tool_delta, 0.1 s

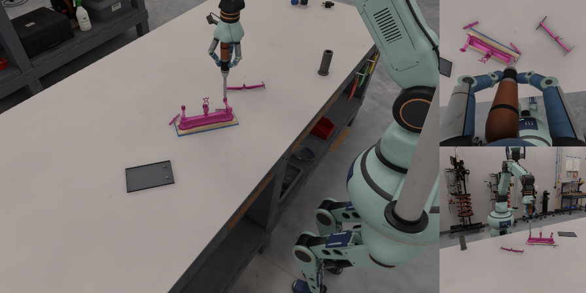R 22 607 963, -4 100 0, 97 4 22, 22, tips 0 -26 145, 14 6 143, -14 7 143. Base. Camera 836, 0 73 69, 100 1 0

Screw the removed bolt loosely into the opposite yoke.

R500500499500500500485t500530483i478481481m521481482
